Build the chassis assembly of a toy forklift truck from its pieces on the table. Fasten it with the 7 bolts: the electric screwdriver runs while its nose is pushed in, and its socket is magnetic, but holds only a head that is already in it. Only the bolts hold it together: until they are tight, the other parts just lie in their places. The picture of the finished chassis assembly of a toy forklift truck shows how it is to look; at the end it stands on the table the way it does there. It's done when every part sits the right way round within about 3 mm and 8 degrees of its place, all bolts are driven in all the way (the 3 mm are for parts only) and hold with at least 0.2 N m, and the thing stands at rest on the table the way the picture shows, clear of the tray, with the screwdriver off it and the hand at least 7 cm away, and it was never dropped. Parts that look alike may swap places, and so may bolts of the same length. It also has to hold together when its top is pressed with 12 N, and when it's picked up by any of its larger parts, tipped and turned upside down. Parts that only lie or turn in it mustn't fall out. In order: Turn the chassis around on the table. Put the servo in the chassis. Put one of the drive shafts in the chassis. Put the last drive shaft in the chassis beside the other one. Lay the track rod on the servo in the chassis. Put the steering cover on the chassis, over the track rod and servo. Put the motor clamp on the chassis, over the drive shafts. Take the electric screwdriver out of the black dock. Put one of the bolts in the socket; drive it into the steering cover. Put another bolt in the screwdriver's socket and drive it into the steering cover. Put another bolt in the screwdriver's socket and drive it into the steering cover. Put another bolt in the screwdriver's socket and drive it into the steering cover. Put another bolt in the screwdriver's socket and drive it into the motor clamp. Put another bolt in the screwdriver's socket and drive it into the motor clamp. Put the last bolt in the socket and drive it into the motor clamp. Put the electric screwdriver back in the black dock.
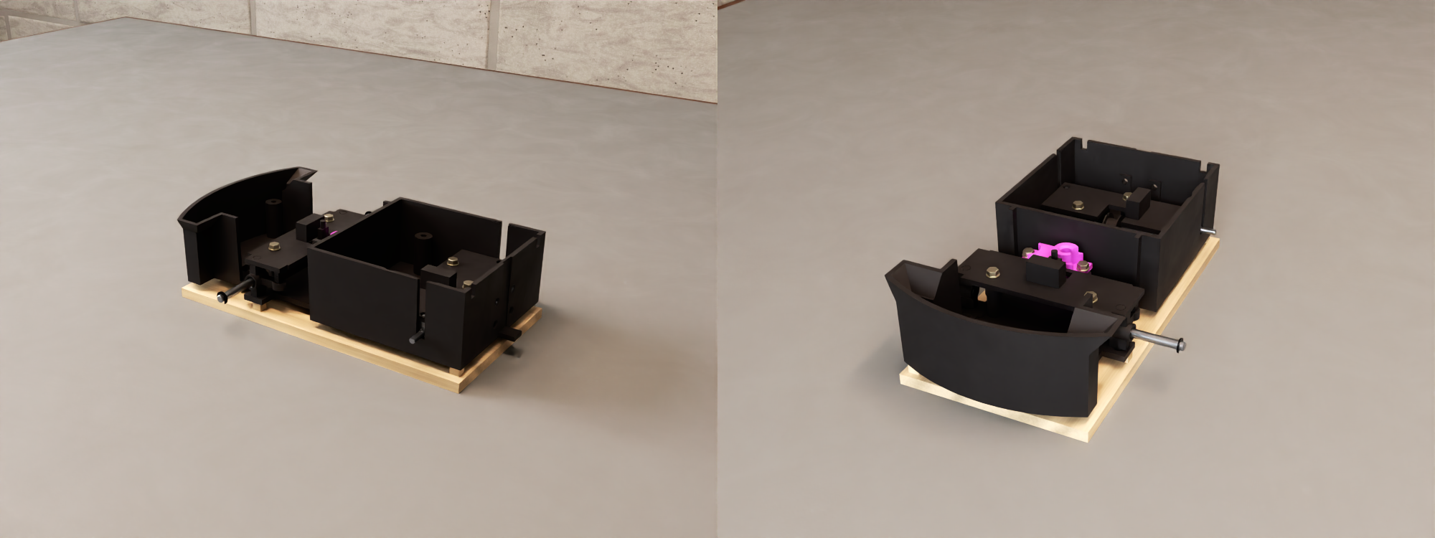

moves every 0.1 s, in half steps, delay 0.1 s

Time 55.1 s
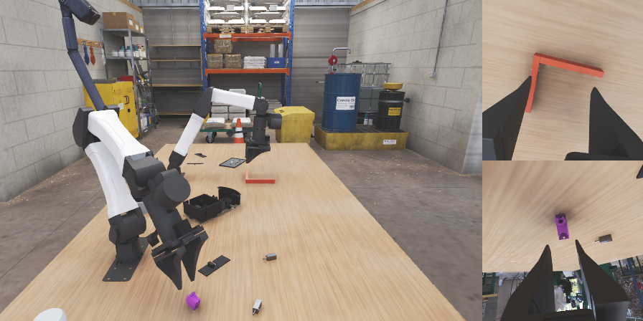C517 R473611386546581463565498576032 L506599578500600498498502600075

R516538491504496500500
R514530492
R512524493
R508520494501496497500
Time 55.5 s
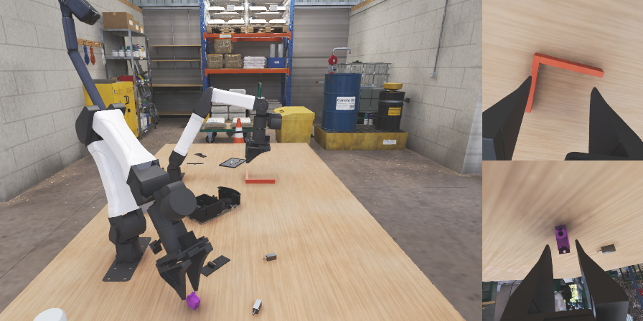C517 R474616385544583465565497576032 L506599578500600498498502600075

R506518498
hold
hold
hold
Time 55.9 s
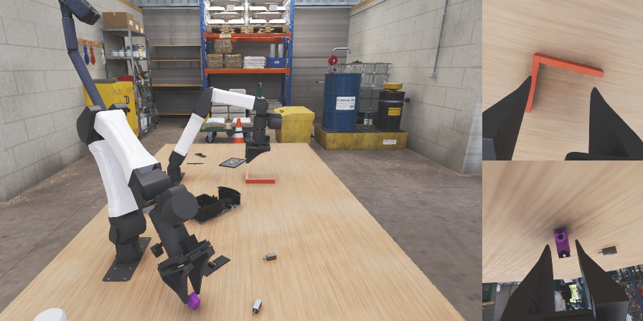C517 R475618385545582465564497576032 L506599578500600498498502600075

hold
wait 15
R500510500502498499497
R499504498500500500500
R499500498500500500497
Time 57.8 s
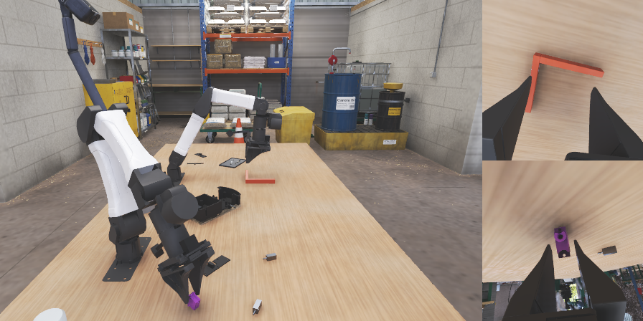C517 R475618384545582465564497576029 L506599578500600498498502600075

R498500496
R498500496500500500497
hold
R499500498500500500497
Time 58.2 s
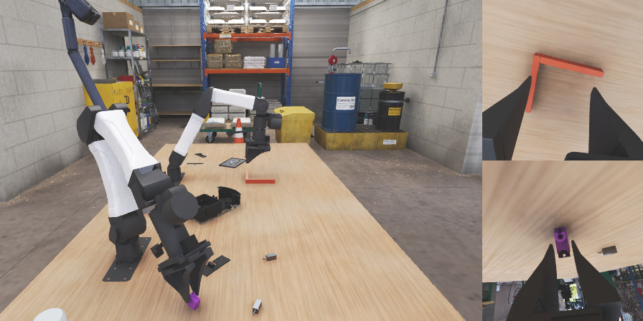C517 R475618384545582465565497576023 L506599578500600498498502600075

hold
R499500498500500500497
hold
R499500498500500500497
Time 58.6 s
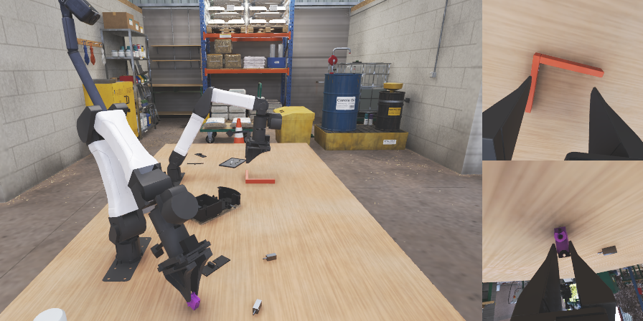C517 R475618384545582465565497576017 L506599578500600498498502600075

hold
R499500498500500500497
hold
hold
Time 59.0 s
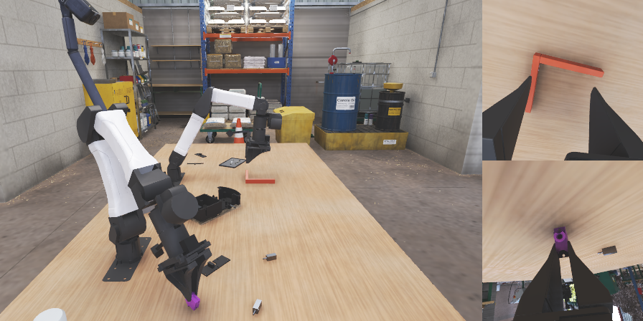C517 R475618384545582465565497576013 L506599578500600498498502600075

R498500496
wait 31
R495498504505502502500
R489492520512504503500
R490480537521504504500
R499462555530506505500
R515444572540506503500
R538432584546506500500
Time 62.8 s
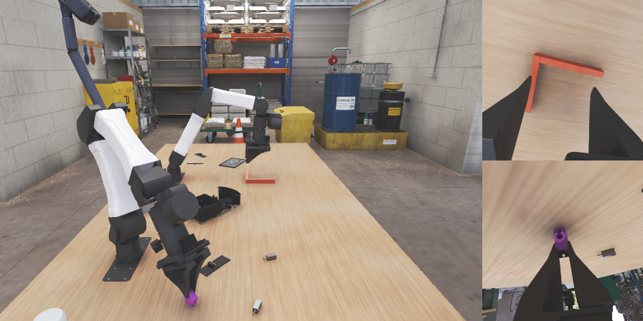C517 R474616387542586470566494575013 L506599578500600498498502600075

R553430599555506501500
R553438614561506507500
R548452628569508514500
R540460640572512522500
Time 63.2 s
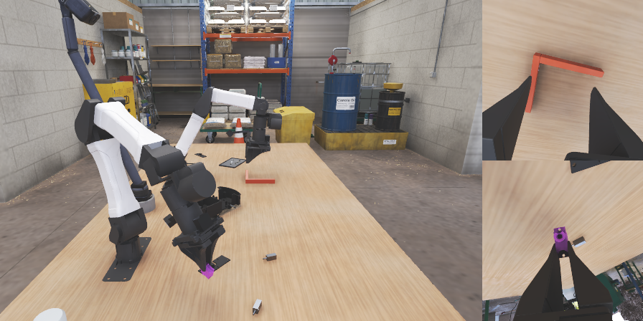C517 R485604399544589489566477572013 L506599578500600498498502600075

R538464645572514526500
R537468647570516531500
R536472646568518536500
R534474646566520542500
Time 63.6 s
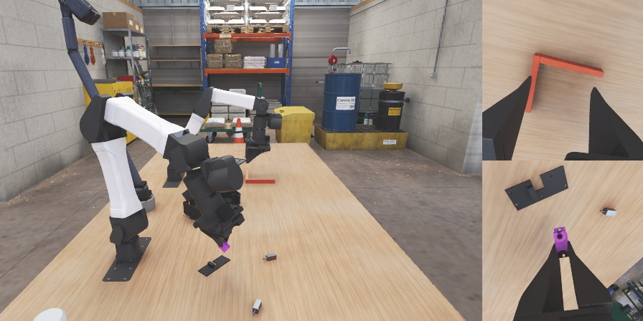C517 R492600417534593513570465562013 L506599578500600498498502600075

R530480643561522546500
R526486643558524549500
R523494640553524554500
R519502637550524557500
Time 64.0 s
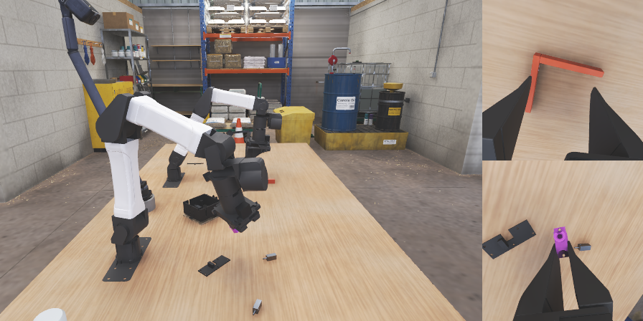C517 R498599436518592535580466549013 L506599578500600498498502600075

R517510632545524561500
R514516631539524562500
R510526626533522562500
R507538623528520560500
